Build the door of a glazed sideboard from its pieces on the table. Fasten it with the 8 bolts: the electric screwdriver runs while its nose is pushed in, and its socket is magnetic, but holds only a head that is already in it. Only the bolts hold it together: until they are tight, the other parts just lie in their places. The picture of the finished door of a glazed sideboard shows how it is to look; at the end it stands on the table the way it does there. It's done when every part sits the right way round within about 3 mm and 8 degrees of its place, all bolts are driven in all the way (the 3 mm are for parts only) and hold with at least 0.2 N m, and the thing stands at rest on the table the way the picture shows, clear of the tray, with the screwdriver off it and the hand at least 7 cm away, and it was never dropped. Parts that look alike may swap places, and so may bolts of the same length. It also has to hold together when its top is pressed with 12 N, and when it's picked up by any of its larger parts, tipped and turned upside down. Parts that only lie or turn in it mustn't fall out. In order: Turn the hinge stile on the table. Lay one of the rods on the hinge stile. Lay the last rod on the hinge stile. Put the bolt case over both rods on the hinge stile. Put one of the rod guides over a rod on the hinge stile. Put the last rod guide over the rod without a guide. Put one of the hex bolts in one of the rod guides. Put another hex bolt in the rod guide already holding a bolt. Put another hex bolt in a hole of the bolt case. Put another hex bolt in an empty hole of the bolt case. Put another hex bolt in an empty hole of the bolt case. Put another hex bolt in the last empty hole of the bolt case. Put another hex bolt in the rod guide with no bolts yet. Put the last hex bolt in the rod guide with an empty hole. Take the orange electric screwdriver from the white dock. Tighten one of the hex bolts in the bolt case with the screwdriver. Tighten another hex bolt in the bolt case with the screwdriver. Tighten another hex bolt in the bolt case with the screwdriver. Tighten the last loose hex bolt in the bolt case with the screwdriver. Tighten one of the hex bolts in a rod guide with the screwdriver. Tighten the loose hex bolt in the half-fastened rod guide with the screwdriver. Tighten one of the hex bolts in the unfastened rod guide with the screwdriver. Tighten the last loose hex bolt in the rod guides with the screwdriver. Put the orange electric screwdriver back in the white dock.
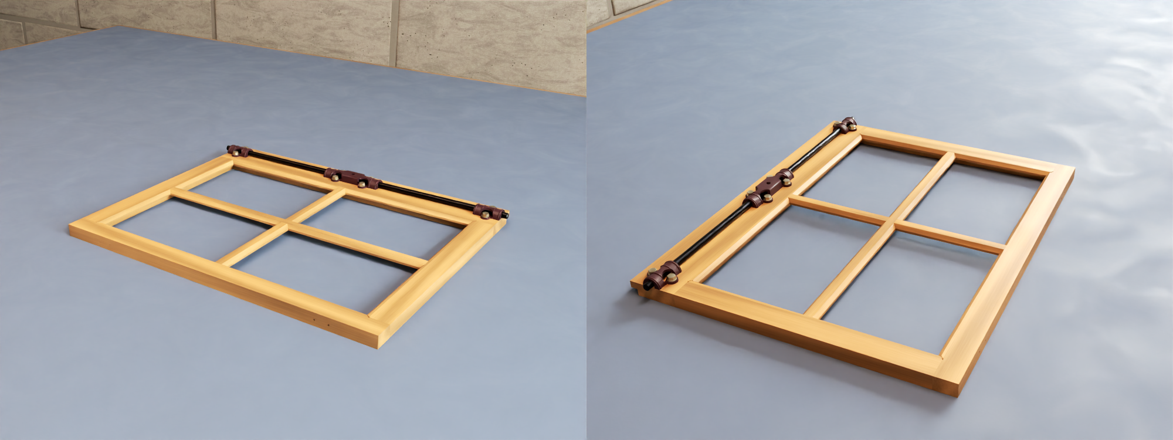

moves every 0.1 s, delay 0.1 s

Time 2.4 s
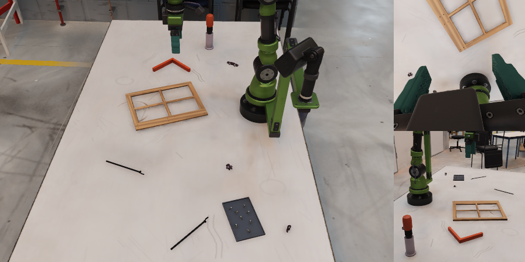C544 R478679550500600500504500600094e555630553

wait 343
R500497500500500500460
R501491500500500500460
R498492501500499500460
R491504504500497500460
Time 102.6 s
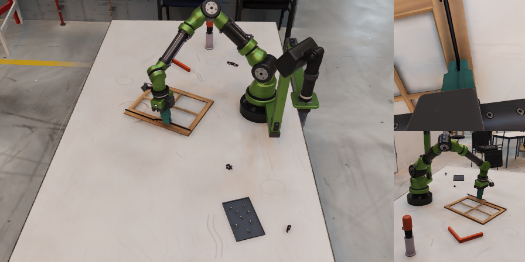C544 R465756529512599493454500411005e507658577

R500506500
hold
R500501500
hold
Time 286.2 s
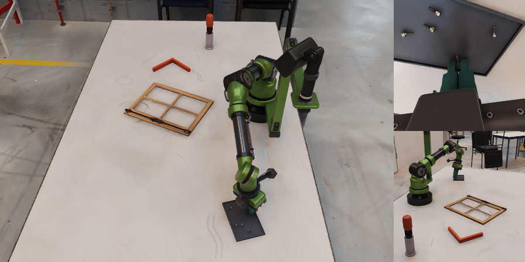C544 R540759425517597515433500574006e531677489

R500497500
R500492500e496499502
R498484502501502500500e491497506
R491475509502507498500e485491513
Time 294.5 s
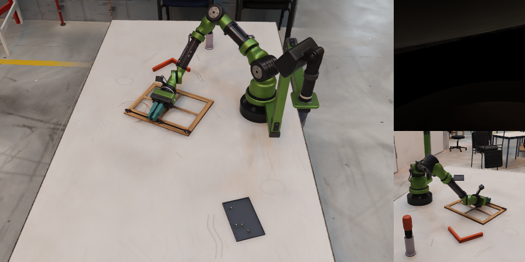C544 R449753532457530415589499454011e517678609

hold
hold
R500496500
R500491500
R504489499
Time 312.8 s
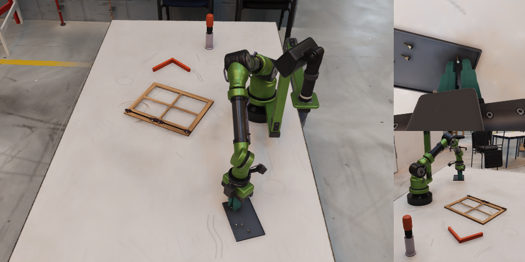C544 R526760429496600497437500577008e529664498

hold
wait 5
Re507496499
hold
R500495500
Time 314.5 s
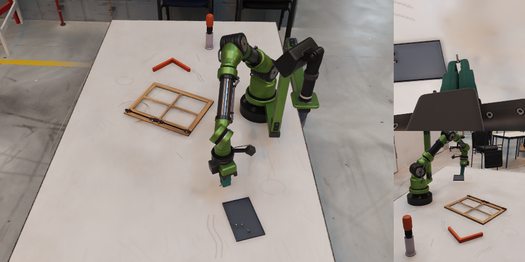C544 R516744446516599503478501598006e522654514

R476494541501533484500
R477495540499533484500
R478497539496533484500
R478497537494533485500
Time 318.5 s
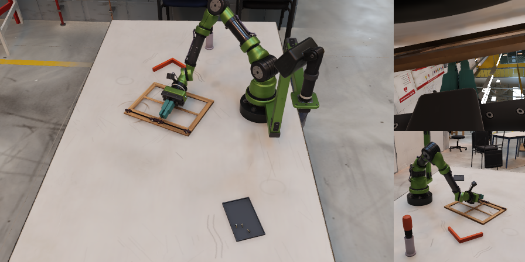C544 R459750532457530415589499454006e517665601

R495505502
R499504501
R500502500
R500501500
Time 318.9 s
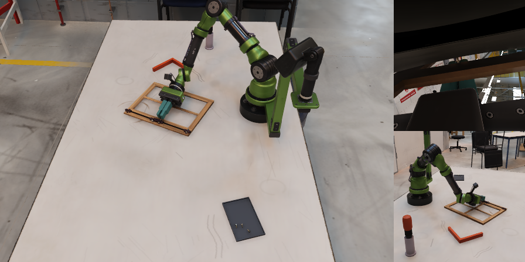C544 R457752533456530415589499454006e516667601

hold
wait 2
R500503500
R500505500
R500504500
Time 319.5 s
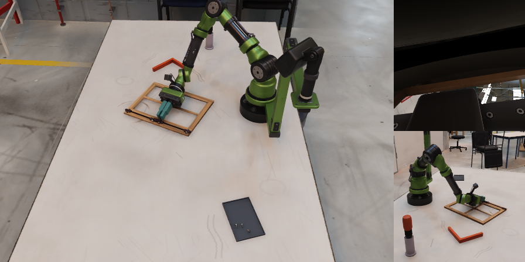C544 R457753533456530415589499454006e516668602

hold
hold
hold
Re494494489
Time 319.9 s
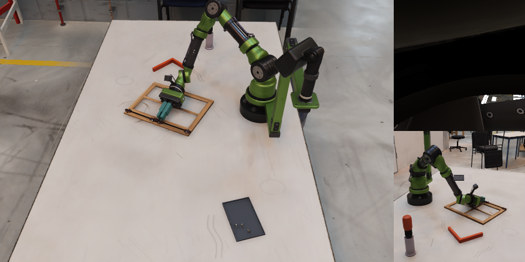C544 R457753533456530415589499454006e516668602

hold
hold
R501500500
hold
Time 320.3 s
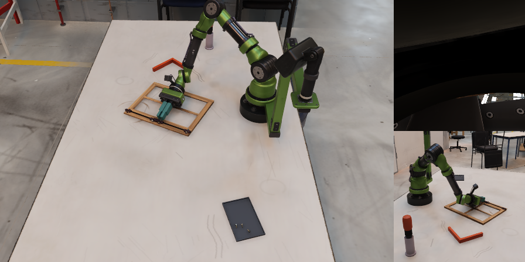C544 R458753533456530415589499454006e514667599

R500500500500500500514
R500500500500500500505
hold
hold
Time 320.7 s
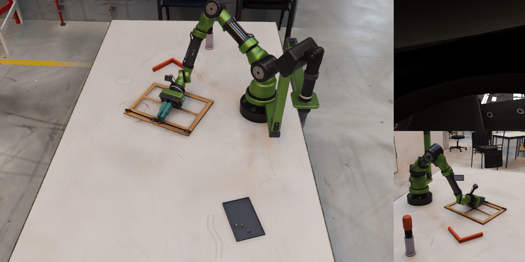C544 R458753533456530415589500454019e514667599

hold
hold
hold
hold
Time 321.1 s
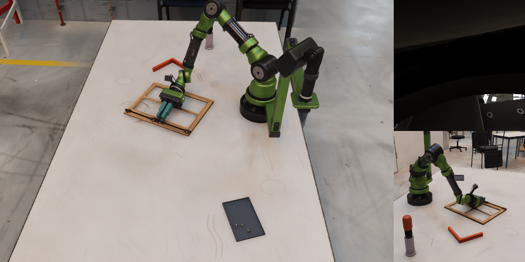C544 R458753533456530415589499454011e514667599

hold
hold
R500498500
R500493500
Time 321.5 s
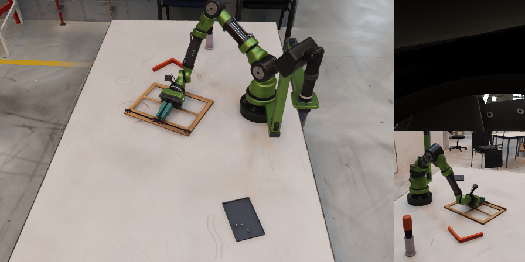C544 R458753533456530415589499454011e514667599

R503489498
R508489495
R513492492
R518495490
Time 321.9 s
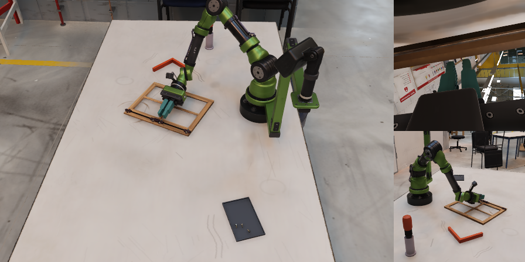C544 R461749531456530415589499454011e517662597

R518497489
R514498491
R509499495
hold
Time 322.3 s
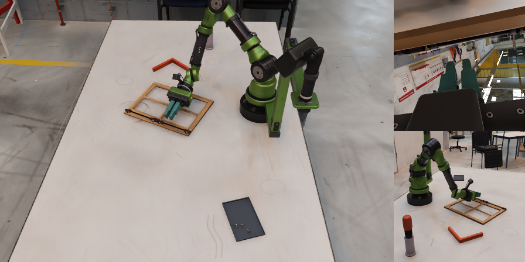C544 R467748528456530415589500454011e519660597

hold
R500500500
hold
hold
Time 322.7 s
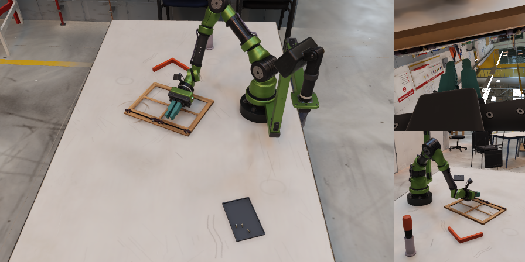C544 R467748527456530415589500454011e519660597

hold
hold
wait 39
R501497499500499500511
R502492496501497500500
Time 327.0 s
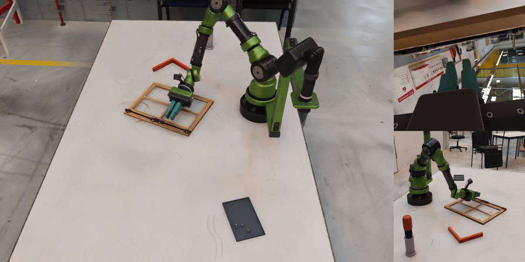C544 R467747527457530415589500455011e519660597

R507488488503491499500
R515488474505482498500
R521489462508475497500
R524489456510469498500
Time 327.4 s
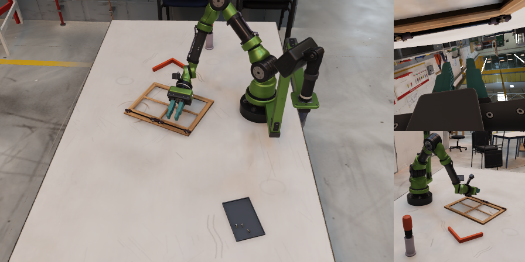C544 R473742517479538410597500477022e518653587

R524491456511466499500
R523494459512465500500
R521496461512464501500
R520496464511464503500
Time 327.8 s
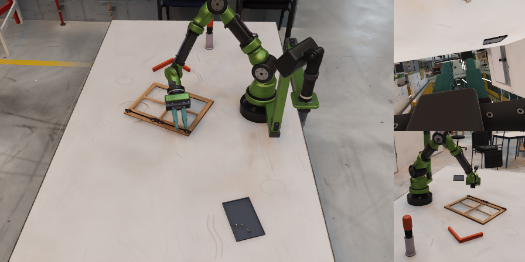C544 R483739498525553419596499529022e513650569

R520497466510465504500
R519497468510465506500
R518497469509465507500
R517499469508465508500
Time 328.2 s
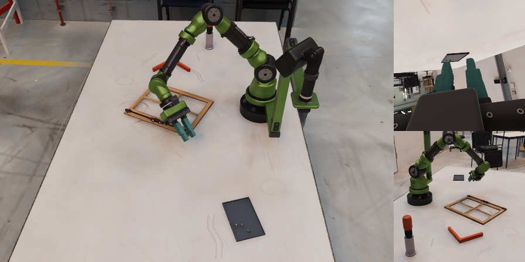C544 R491738484556567451568498574022e507653552

R518501469507465509500
R519501468506465510500
R518501467505465511500
R517501468503465512500
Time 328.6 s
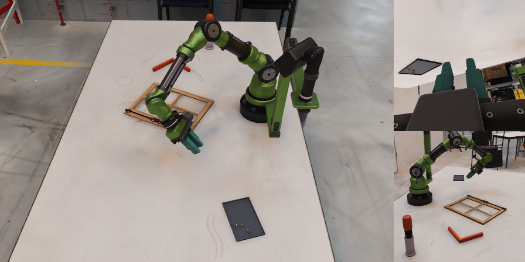C544 R499738470561578490521496598022e506659532

R516501469501465512500
R515501470500465512500
R516503470499465512500
R518505470497465511500
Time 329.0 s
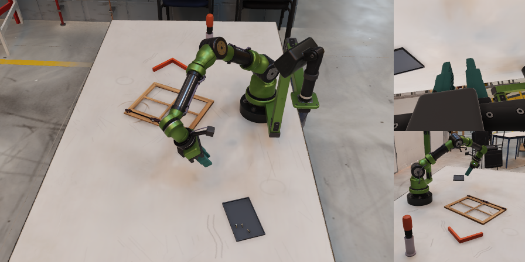C544 R506738456543588519469495595022e512664513

R520505469496466511500
R520505467494466511500
R519505466493465510500
R518506465492465508500
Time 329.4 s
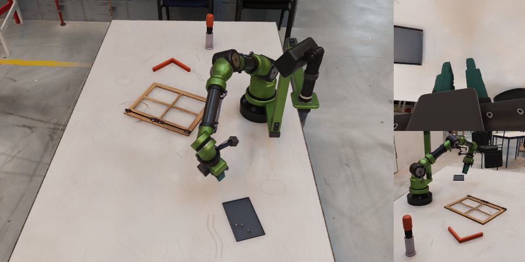C544 R515741442515595527426493567022e522667500

R518507463491465507500e515510483
R519508460490465506500e507516485
R521510458489466505500e505518486
R524512457488467504500e506518487
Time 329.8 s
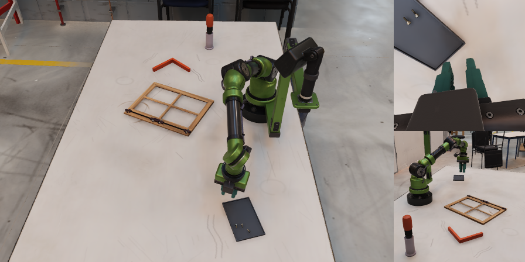C544 R523744425494599516403491522022e527674493

R523516463489470502500e502519489
R516521475491476501500
R508521486494484500500
R502518494497492499500
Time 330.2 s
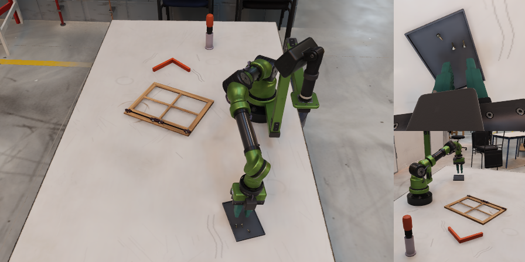C544 R531752414489599500401489487022e528680489

R499512498
hold
hold
hold
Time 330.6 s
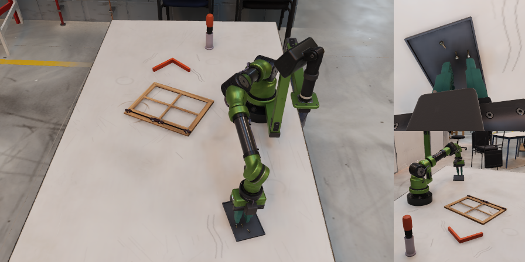C544 R530755413490599499402490485022e527682489

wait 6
R500500501500500500489
R500503501
R500506501499501500500
R500508502
R500507501500501500500
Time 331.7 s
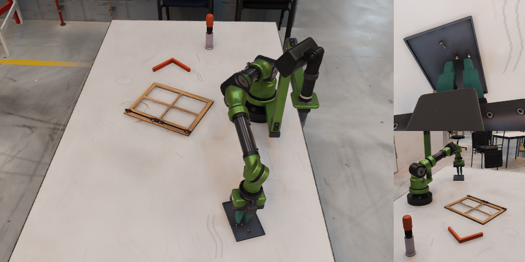C544 R530757414490599498402490486011e526682490

R500506501
R501505500
R500504500
hold
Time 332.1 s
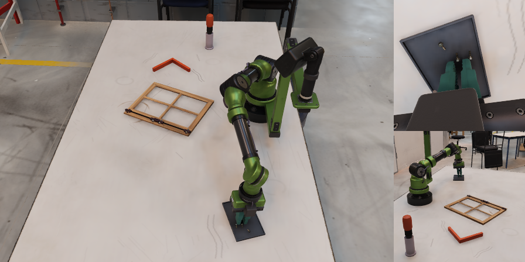C544 R531759414490599499401490486011e526683489

hold
hold
hold
R500500500500500500489
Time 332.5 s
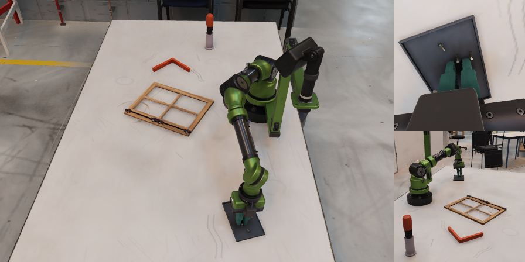C544 R531760414490599499401490486011e526683489

hold
hold
hold
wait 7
Re516484498
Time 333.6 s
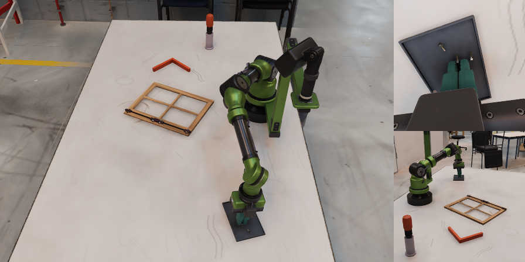C544 R531760414490599499401490486006e526683489

hold
hold
R500497500
R500490500
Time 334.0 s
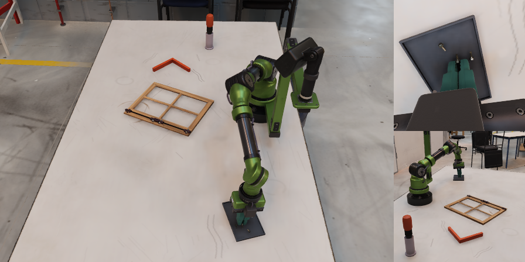C544 R531760414490599499401490486006e530679489

R498482503501504500500e499493504
R493473510503511500500
R485472520506518500500
R476477532509524499500
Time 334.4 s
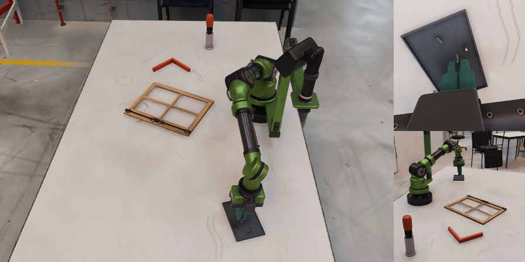C544 R529751417490599503401490497006e530674491

R470485539510529498500
R470490541510531496500
R471492541510532495500
R471491541510533494500e478497518
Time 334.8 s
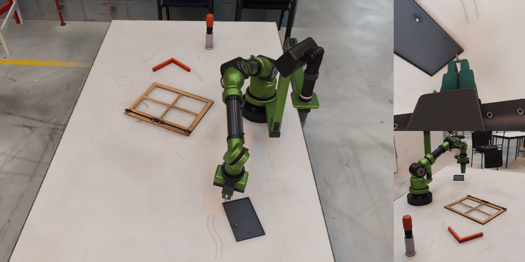C544 R516744433499598519408492538006e523669498

R472492541510534492500
R473494540509535491500
R473495538507534491500
R475497536506534490500
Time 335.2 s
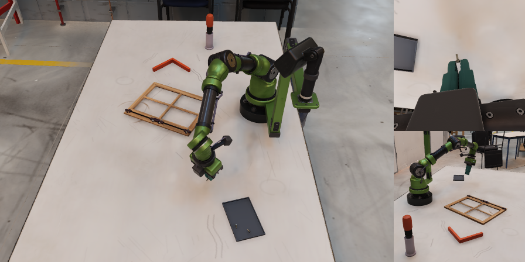C544 R504741451523594527438493578006e513668509

R475499536504534489500
R475500537503534488500
R474500536501534488500
R475500535500534489500e480498545
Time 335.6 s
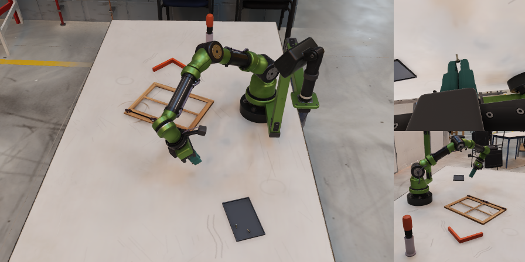C544 R493740467549586512484495599006e503667524

R476500534499534489500
R477500534497534489500
R476500535495534489500
R474500535494534490500
